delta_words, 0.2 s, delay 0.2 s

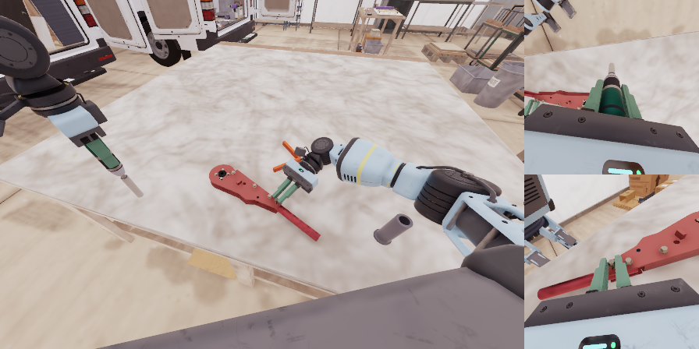R 53 463 306, -70 40 -59, -64 0 77, 13. L -347 272 284, 0 100 0, -79 0 61, 30. Base. Head -10 49. Camera 519, 0 76 65, 100 0 0

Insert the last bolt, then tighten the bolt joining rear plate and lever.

R down 7 close 13 L up 1 close 30 B500500500
